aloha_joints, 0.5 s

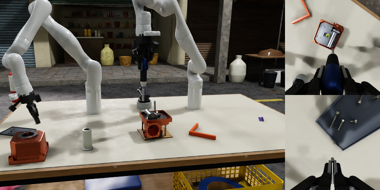R joints -65 40 -17 105 4 49 -15, 318 -610 67, -3 25 -97, -89 -45 -9, 2. L joints 73 33 44 62 -21 93 -65, 393 -69 344, 1 1 -100, 51 -86 0, 32. Camera 1592 -265 513, -96 15 -25, 16 99 0
[1.269, 0.568, 0.769, 1.083, -0.371, 1.619, -1.142, 0.37, -1.135, 0.690, -0.300, 1.832, 0.066, 0.857, -0.259, 0.02]

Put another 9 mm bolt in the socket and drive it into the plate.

[1.270, 0.371, 0.822, 1.381, -0.550, 1.354, -0.963, 0.01, -1.198, 0.662, -0.539, 1.918, 0.075, 0.900, 0.120, 0.00]
